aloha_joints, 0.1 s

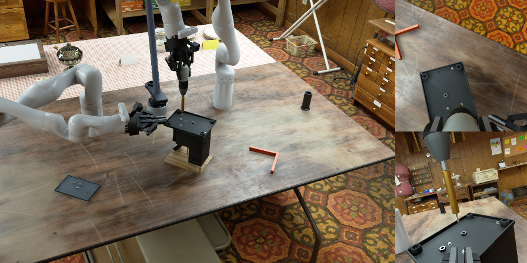R joints -64 89 -83 122 2 30 81, 405 -138 239, 2 99 -10, 98 -4 -22, 6. L joints 58 25 0 55 18 98 99, 404 -43 429, 28 13 -95, 44 -90 0, 36. Camera 1738 -633 1211, -73 36 -58, 41 91 5
[1.012, 0.437, 0.003, 0.955, 0.313, 1.704, 1.730, 0.42, -1.110, 1.549, -1.441, 2.134, 0.042, 0.528, 1.421, 0.07]

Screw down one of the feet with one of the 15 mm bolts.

[0.994, 0.405, -0.033, 1.006, 0.317, 1.646, 1.852, 0.00, -1.139, 1.416, -1.396, 2.114, -0.027, 0.588, 1.282, 0.09]
